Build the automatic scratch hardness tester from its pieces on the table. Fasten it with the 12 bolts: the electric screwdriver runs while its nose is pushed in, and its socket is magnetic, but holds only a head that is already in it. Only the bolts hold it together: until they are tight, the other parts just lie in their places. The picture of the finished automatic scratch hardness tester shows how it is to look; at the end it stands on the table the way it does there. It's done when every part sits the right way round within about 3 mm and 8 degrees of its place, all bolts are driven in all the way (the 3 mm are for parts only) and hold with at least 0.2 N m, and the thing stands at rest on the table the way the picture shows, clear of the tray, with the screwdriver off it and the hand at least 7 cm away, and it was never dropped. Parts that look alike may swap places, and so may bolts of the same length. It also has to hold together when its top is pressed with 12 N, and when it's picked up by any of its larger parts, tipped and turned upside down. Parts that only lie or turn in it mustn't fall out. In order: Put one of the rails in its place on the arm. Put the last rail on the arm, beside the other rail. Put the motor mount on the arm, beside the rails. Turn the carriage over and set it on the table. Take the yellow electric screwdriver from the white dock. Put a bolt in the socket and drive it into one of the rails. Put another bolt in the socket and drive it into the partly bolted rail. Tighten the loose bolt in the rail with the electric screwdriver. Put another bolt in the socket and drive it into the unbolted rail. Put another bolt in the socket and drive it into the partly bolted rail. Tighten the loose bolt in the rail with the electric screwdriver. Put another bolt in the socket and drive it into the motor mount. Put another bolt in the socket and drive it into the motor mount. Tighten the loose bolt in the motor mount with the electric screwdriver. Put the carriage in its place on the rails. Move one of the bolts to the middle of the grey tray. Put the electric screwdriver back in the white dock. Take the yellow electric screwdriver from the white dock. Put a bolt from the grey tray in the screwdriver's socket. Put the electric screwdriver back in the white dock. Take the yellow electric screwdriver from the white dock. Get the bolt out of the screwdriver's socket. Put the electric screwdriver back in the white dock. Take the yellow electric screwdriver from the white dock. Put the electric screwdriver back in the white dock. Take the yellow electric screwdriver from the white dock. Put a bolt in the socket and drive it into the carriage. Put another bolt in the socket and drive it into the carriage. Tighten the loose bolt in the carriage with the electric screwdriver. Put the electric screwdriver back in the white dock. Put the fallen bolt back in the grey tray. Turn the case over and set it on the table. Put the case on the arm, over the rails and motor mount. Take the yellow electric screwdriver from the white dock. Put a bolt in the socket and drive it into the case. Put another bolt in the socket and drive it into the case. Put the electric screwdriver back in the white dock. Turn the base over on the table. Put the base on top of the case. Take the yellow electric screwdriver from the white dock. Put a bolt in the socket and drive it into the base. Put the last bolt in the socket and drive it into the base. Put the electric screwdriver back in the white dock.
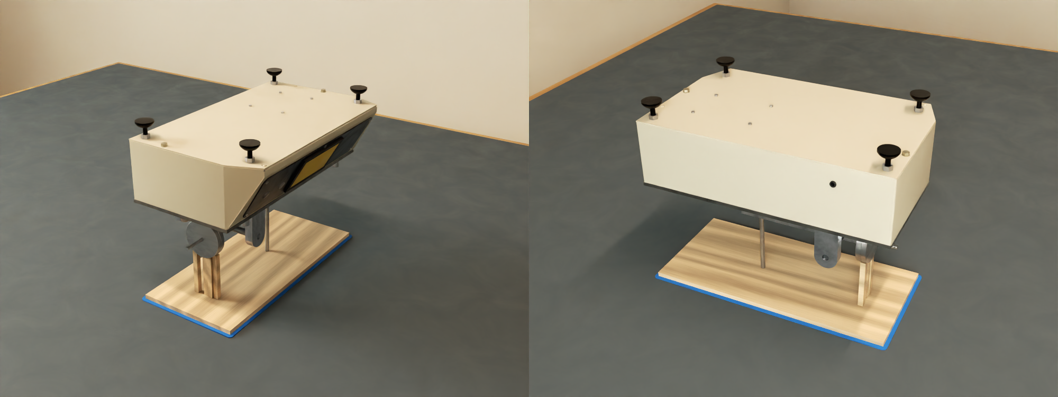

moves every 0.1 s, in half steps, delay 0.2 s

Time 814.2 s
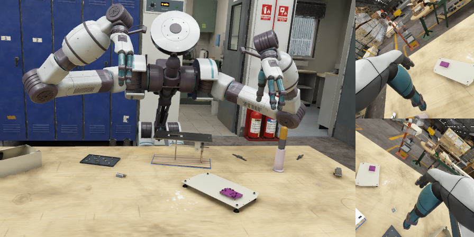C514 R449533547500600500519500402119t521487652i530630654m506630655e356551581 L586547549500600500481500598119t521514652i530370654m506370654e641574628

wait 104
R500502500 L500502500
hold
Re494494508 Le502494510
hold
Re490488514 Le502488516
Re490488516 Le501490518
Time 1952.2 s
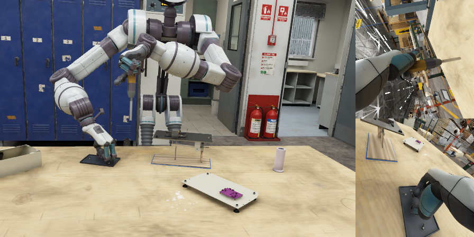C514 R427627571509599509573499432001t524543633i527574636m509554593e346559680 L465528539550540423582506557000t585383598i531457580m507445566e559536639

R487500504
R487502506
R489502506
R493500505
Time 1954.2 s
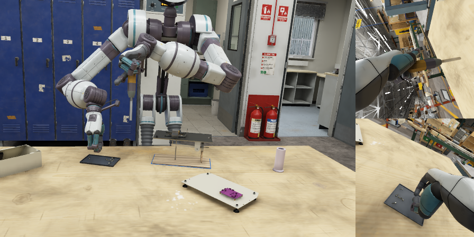C514 R419616573513599499495500400000t524546633i527571635m509555593e348569696 L465528539550540423582506557000t585383598i531457580m507445566e559536639

hold
hold
hold
hold
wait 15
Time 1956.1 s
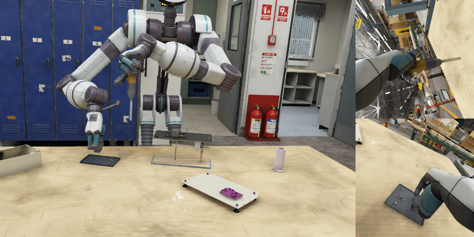C514 R419617572512599499494499400000t524546633i527571635m509555593e349569696 L465528539550540423582506557000t585383598i531457580m507445566e559536639

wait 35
R492500500500494500500
R480500500500488500500
R462498497500478500500
R446498494502466500500
R436496494502460498500
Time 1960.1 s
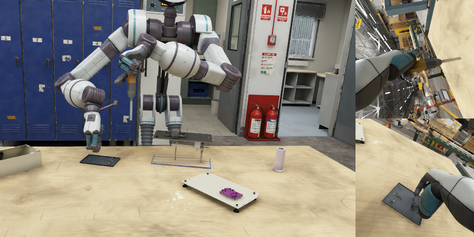C514 R416617572512599500500499400000t524546633i527571635m509555593e347567696 L465528539550540423582506557000t585383598i531457580m507445566e559536639

R434496493500460498500
R448498494500468498500
R464498495500478498500
R482500499
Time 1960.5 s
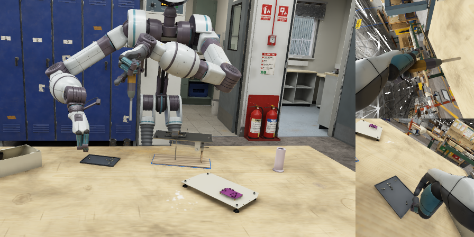C514 R403616571511599503528500404000t524546633i527571635m509555593e335552694 L465528539550540423582506557000t585383598i531457580m507445566e559536639

hold
hold
hold
R500500500500498500500
hold
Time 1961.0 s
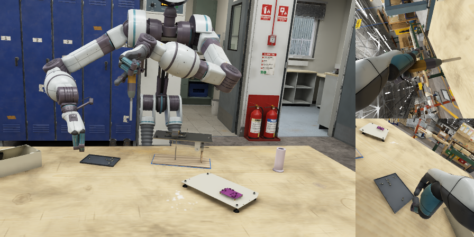C514 R400616571511599504534500406000t524546633i527571635m509555593e332547693 L465528539550540423582506557000t585383598i531457580m507445566e559536639

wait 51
Rt500499500
R508500502500504500500t500498500i500501500
R520504502500510500500
R544512504500520500500
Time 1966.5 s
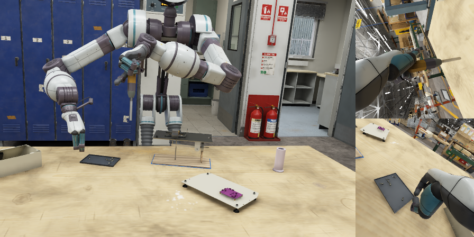C514 R400616571511599504535500406000t524546633i527571635m509555593e332547693 L465528539550540423582506557000t585383598i531457580m507445566e559536639

R568518507500530500500
R584520508500536500500
R590522509498540502500
R582524508498538502500
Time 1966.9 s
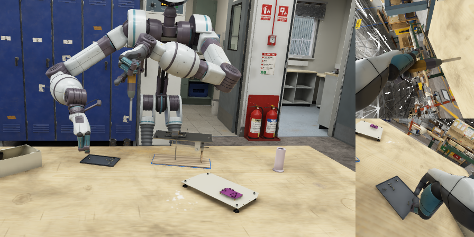C514 R409618572512599503522500402000t524544633i527572635m509555593e337555694 L465528539550540423582506557000t585383598i531457580m507445566e559536639

R570526507500532502500
R546524505500520502500
R526524503500510502500
R510520502
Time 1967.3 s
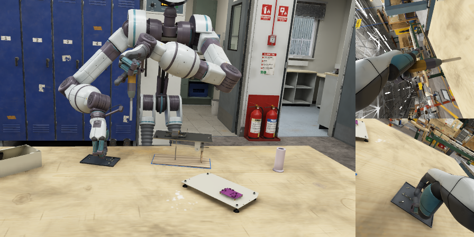C514 R425623573513599500496500400000t524544633i527572635m509555593e354574695 L465528539550540423582506557000t585383598i531457580m507445566e559536639

R504514503500502500500
hold
hold
R500502500
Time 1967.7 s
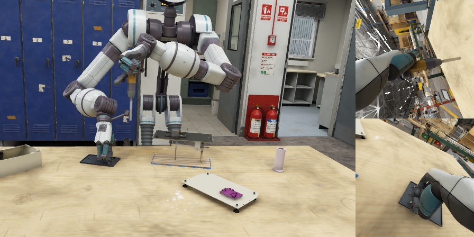C514 R429627573512599499491500400000t524545633i527572635m509555593e359578696 L465528539550540423582506557000t585383598i531457580m507445566e559536639

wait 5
Rt500499501
hold
Ri500501501
hold
R500504500i499501501
hold
hold
hold
R500502500t500502500i500498500
Rt500505500i501495500
R500504500
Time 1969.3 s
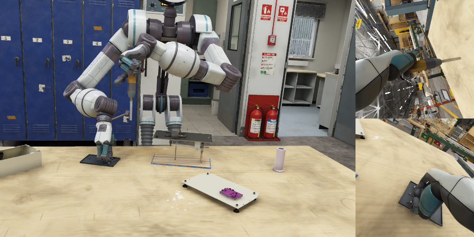C514 R429627573512599499491500400000t524544633i527572636m509555593e359578696 L465528539550540423582506557000t585383598i531457580m507445566e559536639

Rt500504500i501495500
Rt500503500
Rt500500499i500499499m500500499
Rt500502498i500497498m500499496
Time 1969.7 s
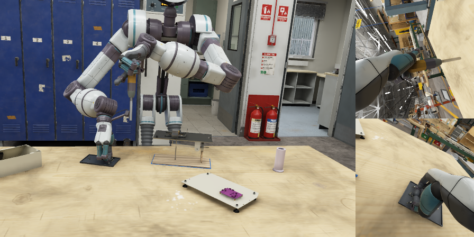C514 R429627573512599499490500400000t524549633i528567636m509555593e359578696 L465528539550540423582506557000t585383598i531457580m507445566e559536639

Rt501503498
Ri501496498m500499496
Rm500500496
Rm500500496
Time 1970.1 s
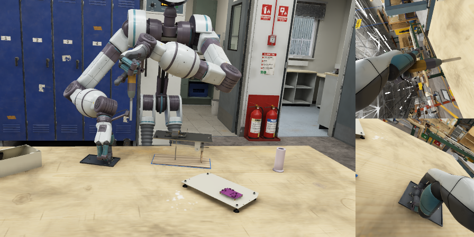C514 R429628573512599499490500400000t524549633i528567635m509554590e359578696 L465528539550540423582506557000t585383598i531457580m507445566e559536639

Rm500500496e538536524
Rm500500496
Rt500502499i500498499m500500496
Rm500501497
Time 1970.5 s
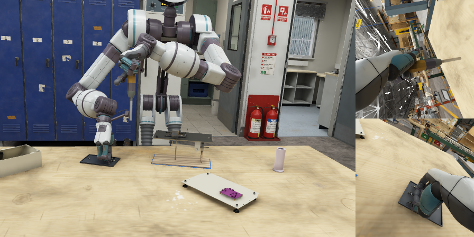C514 R429628573513599499491500400000t525550632i528566634m509554585e361580697 L465528539550540423582506557000t585383598i531457580m507445566e559536639

hold
Rm500501500
hold
Rm500500501
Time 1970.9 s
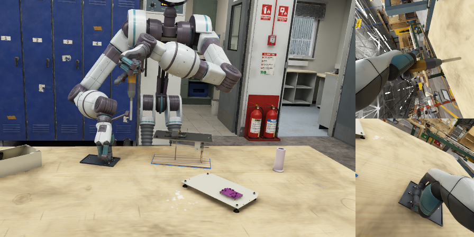C514 R429628573512599499491500400000t524550632i528566634m509555581e364582699 L465528539550540423582506557000t585383598i531457580m507445566e559536639

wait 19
R500500500
R500492502
R498484502500504500500
R496478501500514500500
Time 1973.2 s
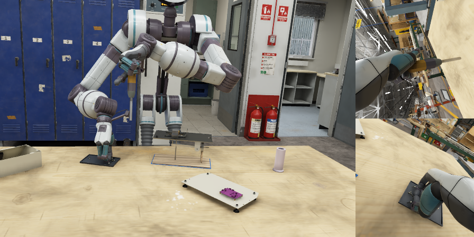C514 R429628573512599499491500400000t524550632i528566634m509555582e364582699 L465528539550540423582506557000t585383598i531457580m507445566e559536639

R496478501500526500500
R496486501500542500500
R493494503500554500500
R493498503500562502500
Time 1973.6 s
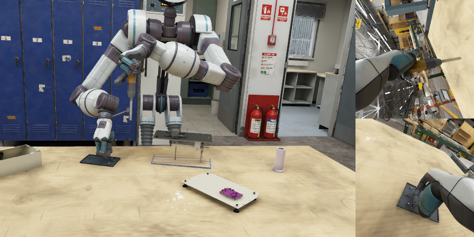C514 R428623574512599497477500403000t524550632i528566634m509555582e366584699 L465528539550540423582506557000t585383598i531457580m507445566e559536639

R493500503500564502500
R493502505502566502500e586534486
R491500504501566504500
R492498500501564504500
